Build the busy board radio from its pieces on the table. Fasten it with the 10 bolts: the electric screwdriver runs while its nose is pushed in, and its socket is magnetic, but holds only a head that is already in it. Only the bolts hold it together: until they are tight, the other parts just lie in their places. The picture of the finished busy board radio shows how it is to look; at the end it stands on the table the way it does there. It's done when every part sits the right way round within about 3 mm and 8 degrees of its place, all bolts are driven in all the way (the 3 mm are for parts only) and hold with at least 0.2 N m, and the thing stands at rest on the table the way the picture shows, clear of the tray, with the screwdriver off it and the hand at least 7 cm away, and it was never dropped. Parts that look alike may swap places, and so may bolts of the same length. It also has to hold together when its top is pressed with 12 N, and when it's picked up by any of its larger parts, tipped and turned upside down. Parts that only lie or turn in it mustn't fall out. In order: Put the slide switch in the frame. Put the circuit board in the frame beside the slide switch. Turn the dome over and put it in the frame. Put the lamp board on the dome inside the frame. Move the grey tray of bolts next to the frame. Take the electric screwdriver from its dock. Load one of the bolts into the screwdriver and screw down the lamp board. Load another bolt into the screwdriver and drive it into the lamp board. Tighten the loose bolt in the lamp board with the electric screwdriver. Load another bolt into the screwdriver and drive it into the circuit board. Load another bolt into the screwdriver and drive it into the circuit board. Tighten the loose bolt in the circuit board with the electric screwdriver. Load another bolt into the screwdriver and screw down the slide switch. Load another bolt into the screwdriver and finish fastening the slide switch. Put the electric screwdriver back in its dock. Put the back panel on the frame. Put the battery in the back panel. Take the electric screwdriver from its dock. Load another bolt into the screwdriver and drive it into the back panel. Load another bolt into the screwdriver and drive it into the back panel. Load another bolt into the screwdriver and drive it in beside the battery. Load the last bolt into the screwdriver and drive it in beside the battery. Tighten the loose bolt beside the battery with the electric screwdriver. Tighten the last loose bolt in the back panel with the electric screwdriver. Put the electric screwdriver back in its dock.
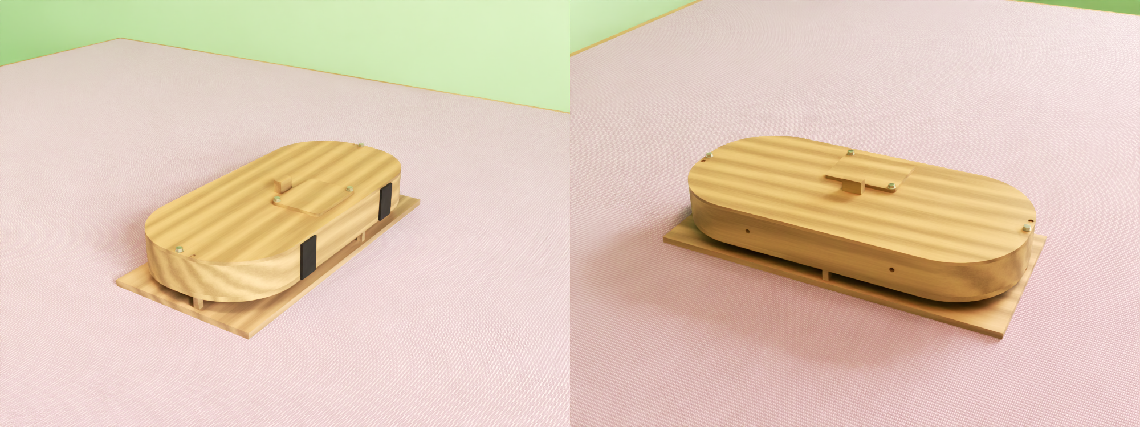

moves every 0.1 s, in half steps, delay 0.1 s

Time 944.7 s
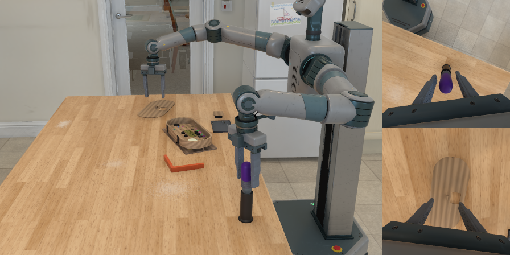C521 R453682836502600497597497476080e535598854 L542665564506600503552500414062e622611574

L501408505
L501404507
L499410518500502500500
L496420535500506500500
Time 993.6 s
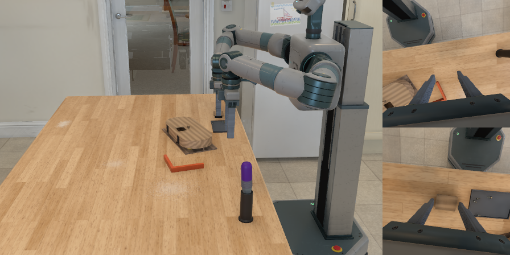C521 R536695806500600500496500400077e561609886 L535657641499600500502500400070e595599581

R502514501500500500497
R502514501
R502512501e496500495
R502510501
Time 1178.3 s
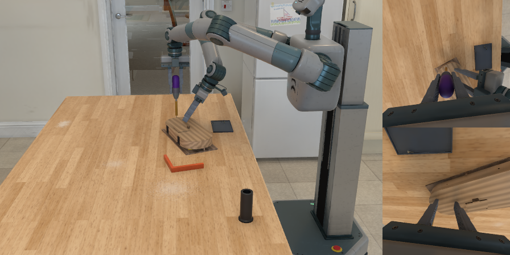C521 R494683752448585508485500401050e526581820 L483655764500600498600500503034e532571697

hold
R501498498
hold
hold
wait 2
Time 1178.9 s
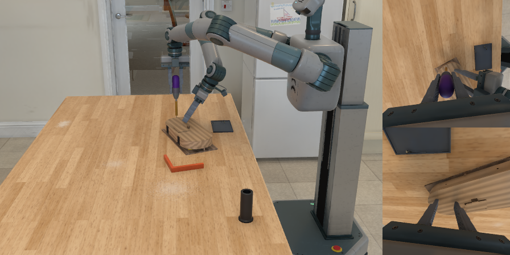C521 R494683752448585508485500401050e526582819 L483655764500600498600500503034e532571697

hold
hold
hold
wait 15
L503496499
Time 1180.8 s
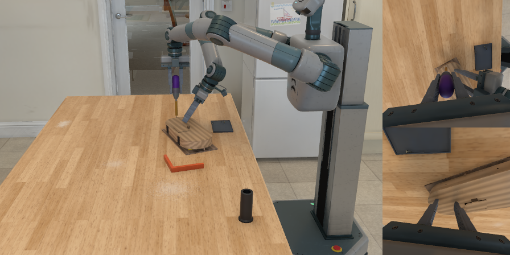C521 R494683752448585508485500401050e526582819 L483655764500600498600500503034e532571697

L501496505
L500496509
L500498509
hold
L502500501502500501500
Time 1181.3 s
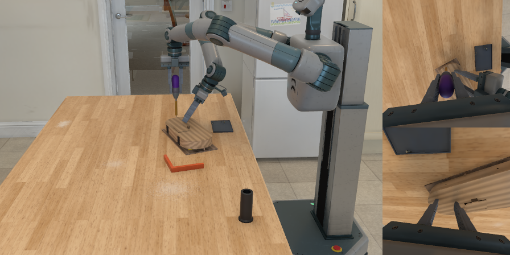C521 R494683752448585508485500401050e526582819 L483655765500600498600500503034e532572698

hold
L501500498
L498500499
hold
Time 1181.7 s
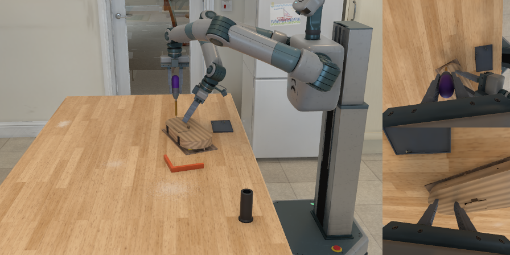C521 R494683752448585508485500401050e526582819 L483656766500600499600500503034e532572698

L500498496
L505496496
L507496495
L508496498
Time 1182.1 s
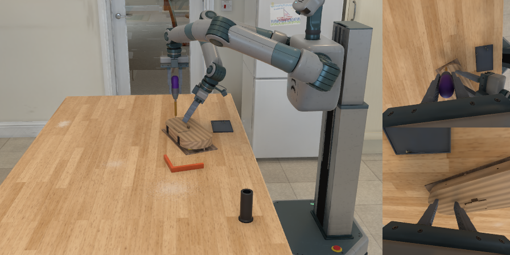C521 R494683752448585508485500401050e526582819 L482656766500600499600500503034e532572698

L509496500
L505496503
L502496504
L499496502
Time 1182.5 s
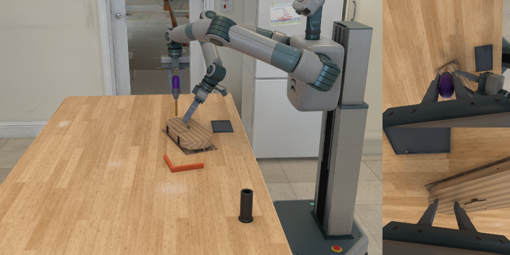C521 R494683752448585508485500401050e526582819 L483656766500600499600500503034e532572698

hold
L499496497
L499498497
L500498496
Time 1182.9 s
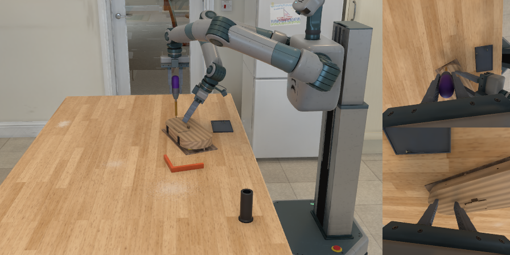C521 R494683752448585508485500401050e526582819 L483656766500600499600500503034e532572698

L501498494
hold
L505496496
hold
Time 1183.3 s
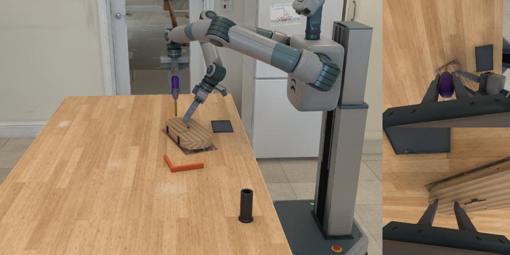C521 R494683752448585508485500401050e526582819 L482656766500600499600500503034e532573698

L504496500
hold
L502496501498500499500
hold
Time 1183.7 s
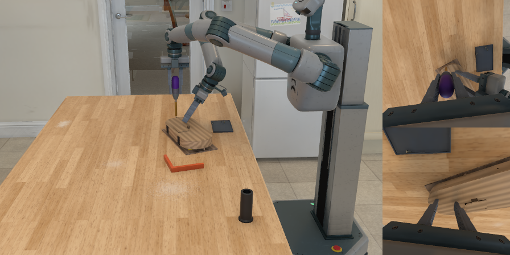C521 R494683752448585508485500401050e526582819 L483656766500600499600500503034e532572698

hold
L503498499
L504500498
L504502498
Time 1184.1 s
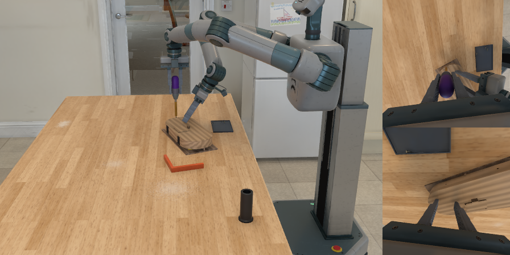C521 R494683752448585508485500401050e526582819 L483656766501600498600500503034e532573699

L502502497
L504504498
L504504498
L504504498
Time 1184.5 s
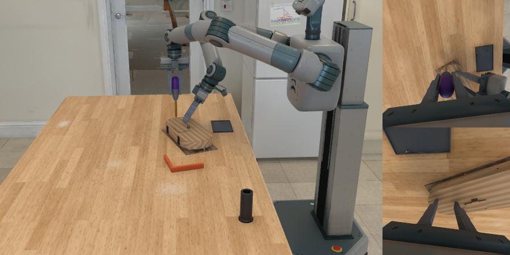C521 R494683752448585508485500401050e526582819 L483657766500600499600500503034e532573698

L503496499
hold
hold
hold
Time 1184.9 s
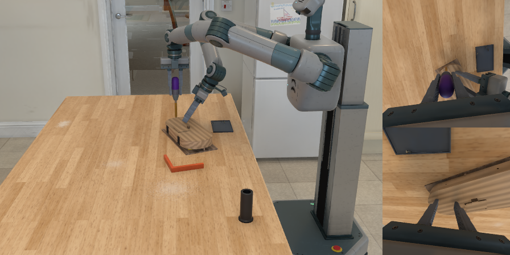C521 R494683752448585508485500401050e526582819 L483658766500600499600500503034e531573698

hold
hold
hold
hold
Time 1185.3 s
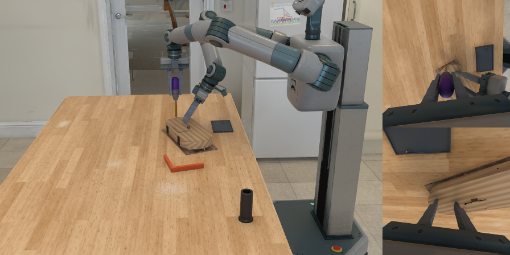C521 R494683752448585508485500401050e526582819 L483658766500600499600500503034e532573699

hold
hold
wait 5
L499498497
hold
